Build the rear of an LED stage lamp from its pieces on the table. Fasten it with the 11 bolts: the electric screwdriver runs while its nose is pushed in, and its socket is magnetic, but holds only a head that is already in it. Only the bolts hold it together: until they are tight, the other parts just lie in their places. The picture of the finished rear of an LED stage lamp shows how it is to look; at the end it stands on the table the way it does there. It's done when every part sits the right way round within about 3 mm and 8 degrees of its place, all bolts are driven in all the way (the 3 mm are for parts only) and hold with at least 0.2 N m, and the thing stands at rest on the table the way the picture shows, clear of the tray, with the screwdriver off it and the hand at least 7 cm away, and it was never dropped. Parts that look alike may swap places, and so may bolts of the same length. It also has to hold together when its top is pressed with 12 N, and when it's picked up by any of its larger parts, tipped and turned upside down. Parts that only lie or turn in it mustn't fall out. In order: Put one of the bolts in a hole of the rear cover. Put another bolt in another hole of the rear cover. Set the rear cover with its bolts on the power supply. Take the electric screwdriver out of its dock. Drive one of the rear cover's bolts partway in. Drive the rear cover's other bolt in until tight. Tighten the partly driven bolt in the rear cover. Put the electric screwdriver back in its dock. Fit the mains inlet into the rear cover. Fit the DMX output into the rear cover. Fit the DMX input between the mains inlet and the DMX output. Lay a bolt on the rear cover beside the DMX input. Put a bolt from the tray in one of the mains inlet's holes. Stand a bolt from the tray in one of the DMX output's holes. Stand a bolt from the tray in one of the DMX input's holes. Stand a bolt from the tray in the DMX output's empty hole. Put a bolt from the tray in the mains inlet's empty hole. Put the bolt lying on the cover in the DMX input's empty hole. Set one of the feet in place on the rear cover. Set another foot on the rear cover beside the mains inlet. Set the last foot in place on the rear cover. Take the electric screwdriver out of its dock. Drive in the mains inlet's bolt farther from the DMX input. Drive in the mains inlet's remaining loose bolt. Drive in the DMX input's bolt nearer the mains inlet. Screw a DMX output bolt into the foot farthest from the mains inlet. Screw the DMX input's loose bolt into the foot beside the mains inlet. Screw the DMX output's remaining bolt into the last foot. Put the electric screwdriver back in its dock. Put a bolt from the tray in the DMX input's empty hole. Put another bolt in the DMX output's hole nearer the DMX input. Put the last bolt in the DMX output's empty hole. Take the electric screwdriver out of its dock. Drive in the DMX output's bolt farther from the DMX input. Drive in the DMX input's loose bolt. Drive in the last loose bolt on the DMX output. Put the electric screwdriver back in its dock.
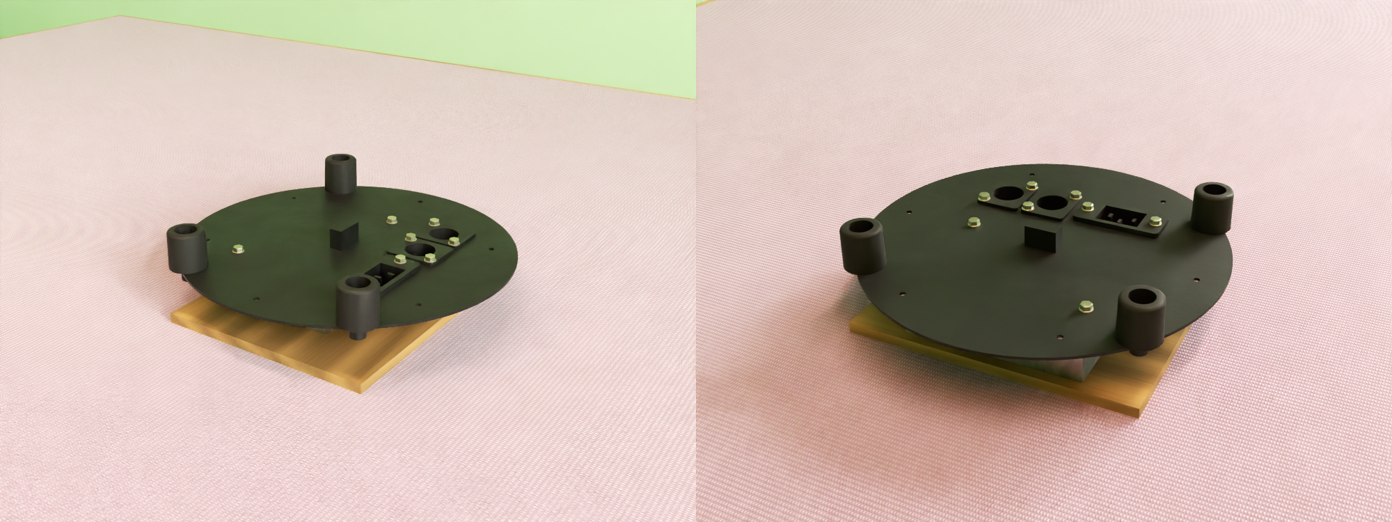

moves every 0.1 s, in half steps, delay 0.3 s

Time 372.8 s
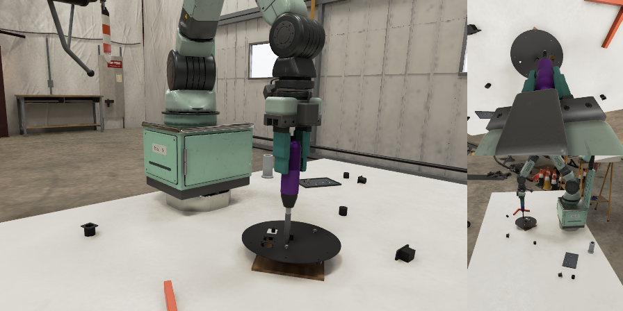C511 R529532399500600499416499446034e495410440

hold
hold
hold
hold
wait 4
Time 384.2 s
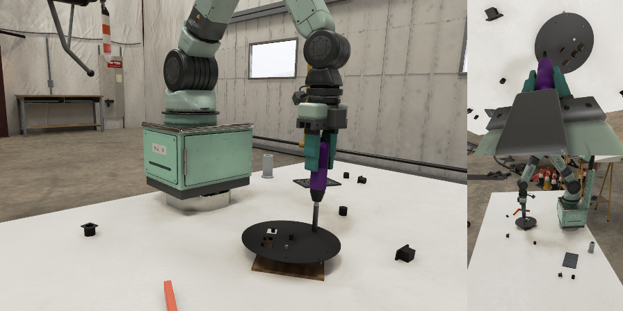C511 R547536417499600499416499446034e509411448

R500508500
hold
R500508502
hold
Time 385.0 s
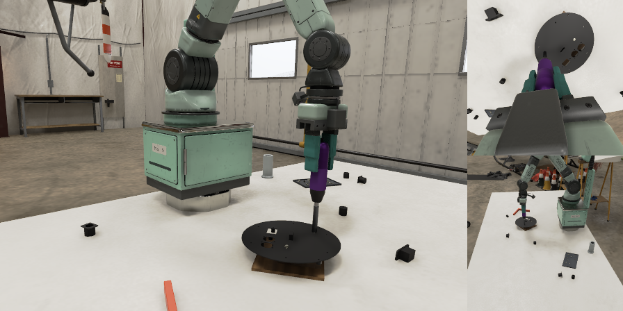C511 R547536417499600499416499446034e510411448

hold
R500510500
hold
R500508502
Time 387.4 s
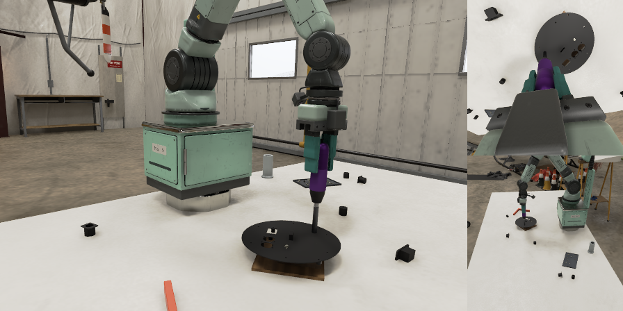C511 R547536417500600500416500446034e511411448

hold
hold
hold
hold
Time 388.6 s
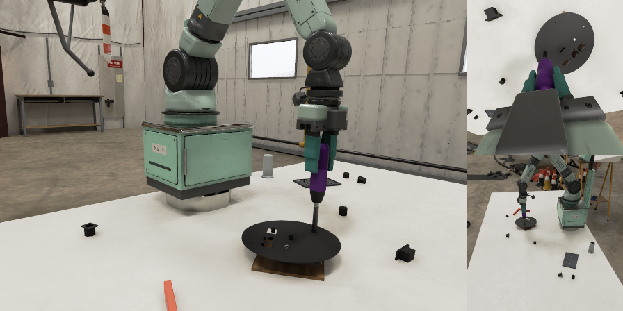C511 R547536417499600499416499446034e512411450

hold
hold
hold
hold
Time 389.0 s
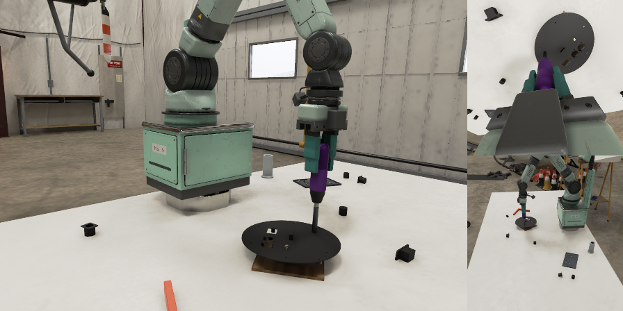C511 R547536417499600499416499446034e512411450

hold
hold
hold
hold
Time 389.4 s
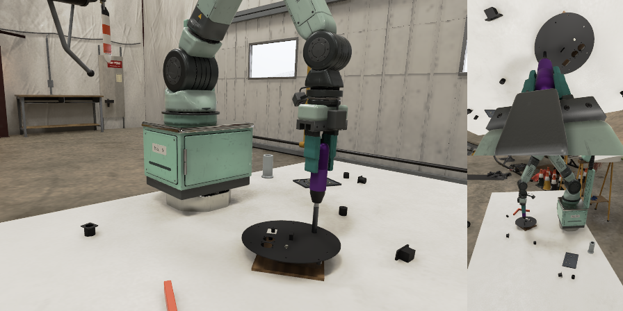C511 R547536417499600499416499446034e512411450

R500506502
R500502502
R500494500
R498486498
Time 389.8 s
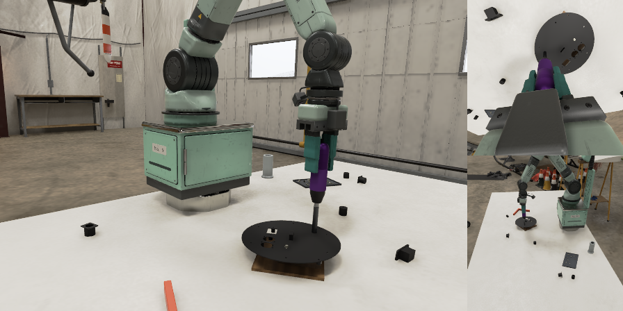C511 R547536417499600499416499446034e512411450

R492480492
R481470481
R469472467
R456482452
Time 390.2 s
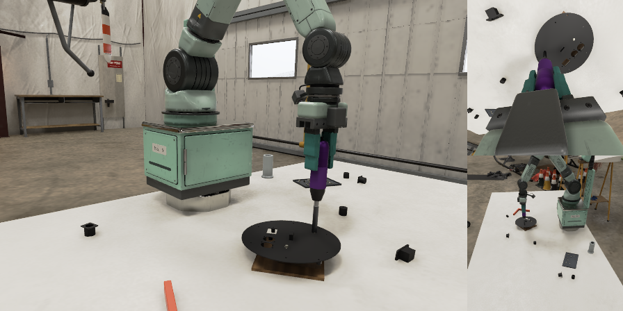C511 R546533417500600499416500446034e510410450

R446492444
R446502444
R454510454
R466514465
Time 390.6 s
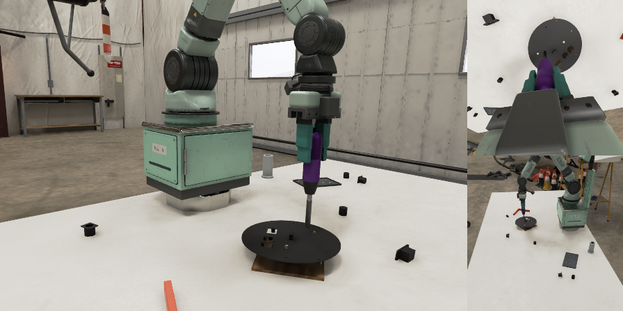C511 R539530409500600499416500446034e503408448

R479514479
R492510490
R498504498
R500500500
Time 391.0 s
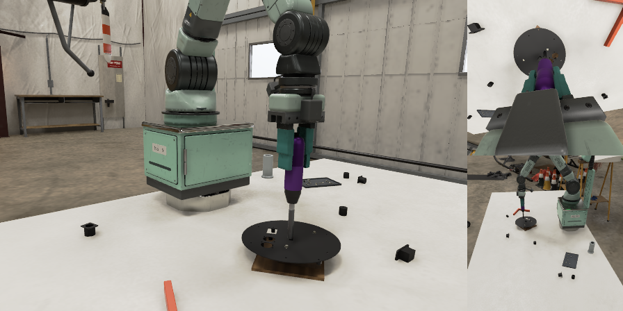C511 R530532400500600499416500446034e501410442

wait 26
R500500500
R500504500
R500506500
R500508500
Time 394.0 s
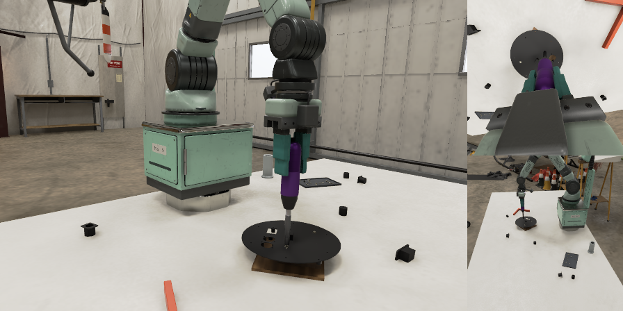C511 R529533399500600499416499446034e501411442

R500510500
R500510500
hold
hold
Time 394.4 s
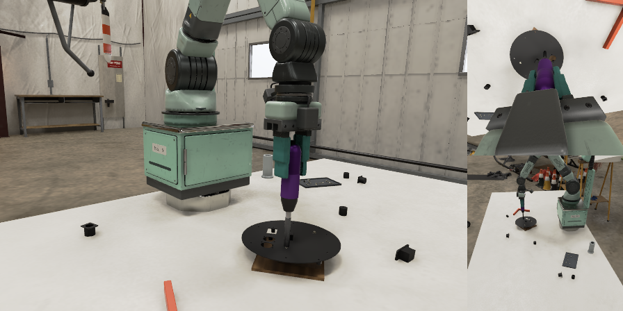C511 R529535399500600499416499446034e501412441

R500506500
R500508500
hold
hold
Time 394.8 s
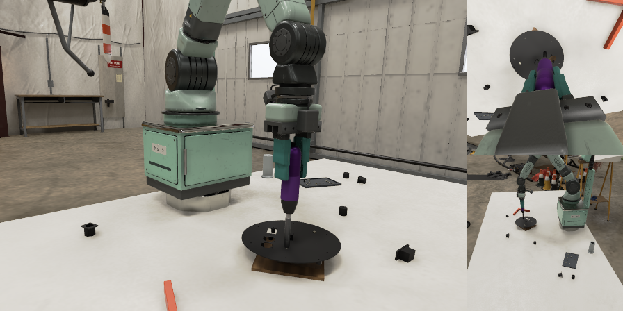C511 R529535399500600499416499446034e502412441

hold
hold
R500508500
hold
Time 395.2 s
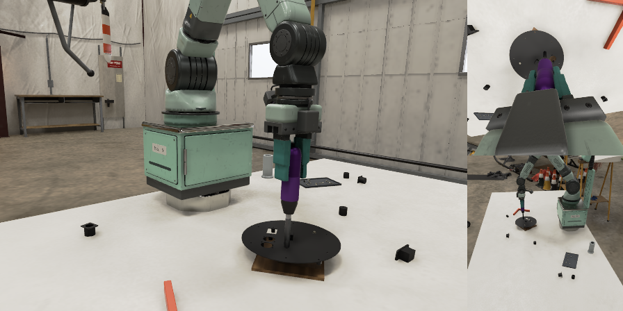C511 R529536399500600500416499446034e502412440

hold
hold
hold
R500508502
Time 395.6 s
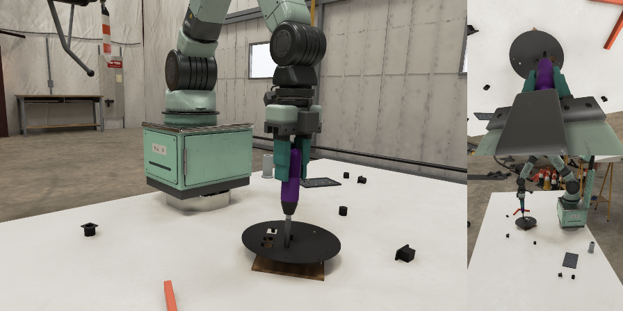C511 R529536399499600500416499446034e502412440

hold
hold
hold
hold
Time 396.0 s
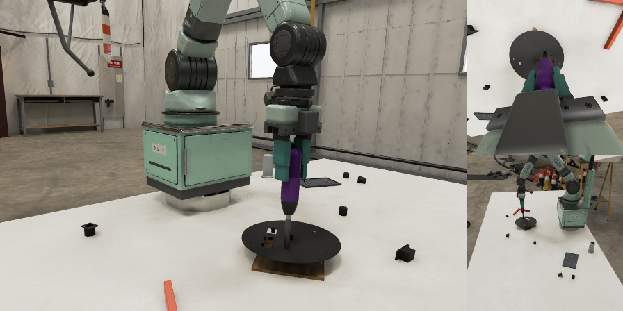C511 R529536399499600499416499446034e502412440

hold
hold
hold
hold
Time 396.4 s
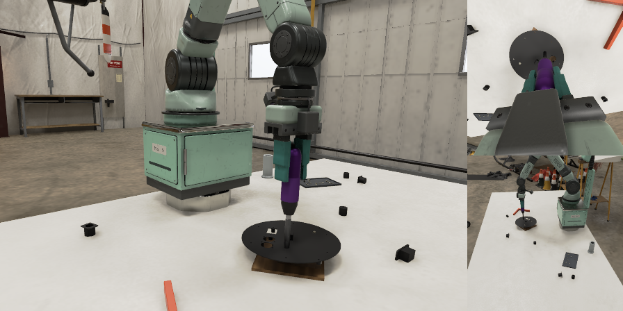C511 R529536399499600499416499446034e502412440

R500508500
hold
hold
hold
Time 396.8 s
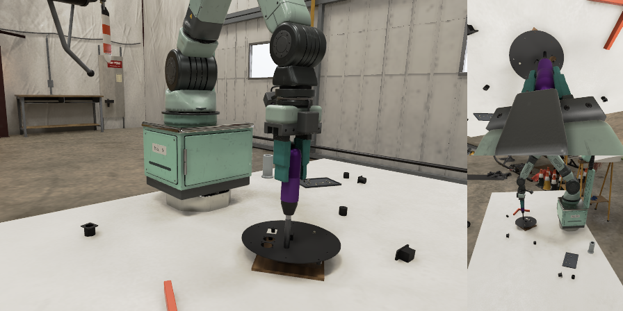C511 R529536399499600499416499445034e502412440

hold
hold
hold
hold
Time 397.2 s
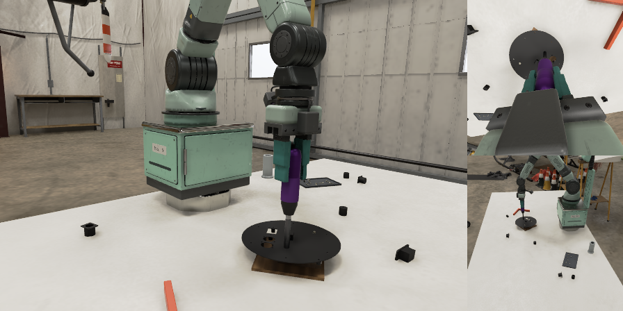C511 R529536399499600499416499446034e502412440

hold
hold
hold
hold
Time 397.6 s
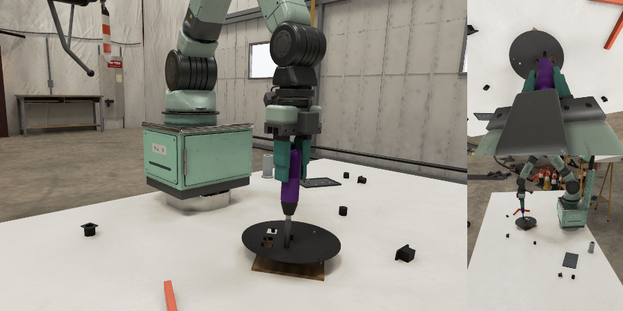C511 R529536399499600499416499446034e502412440

hold
hold
hold
hold
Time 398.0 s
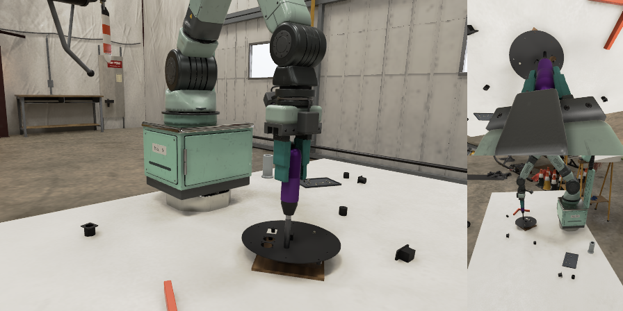C511 R529536399499600499416499446034e502412440

hold
hold
hold
hold
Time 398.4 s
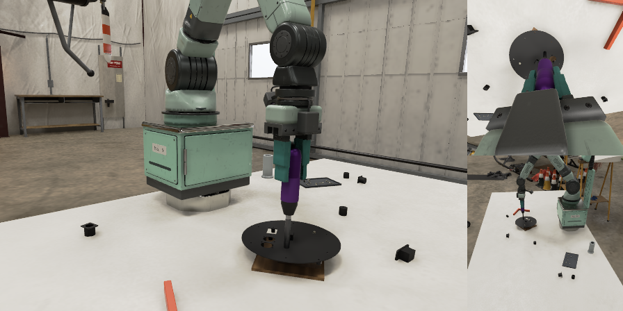C511 R529536399499600499416499446034e502412440

hold
hold
hold
hold
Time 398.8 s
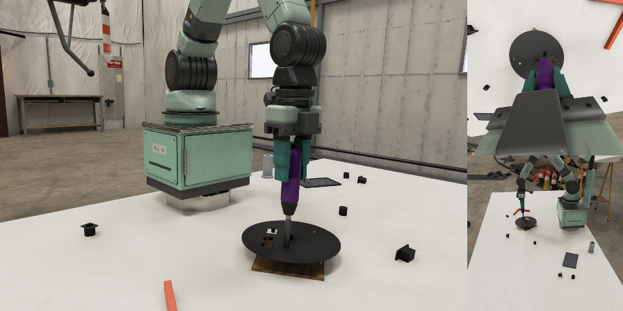C511 R529536399499600499416499446034e502412440

hold
hold
hold
hold
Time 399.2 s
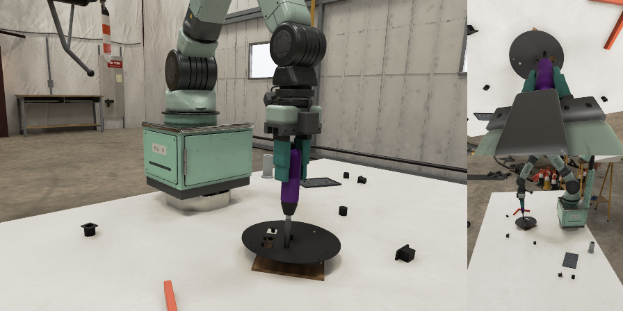C511 R529536399499600499416499446034e502412440

hold
hold
hold
hold
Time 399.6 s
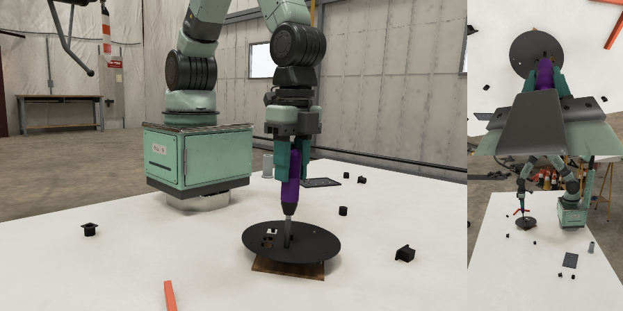C511 R529536399499600499416499446034e502412440

hold
hold
hold
hold
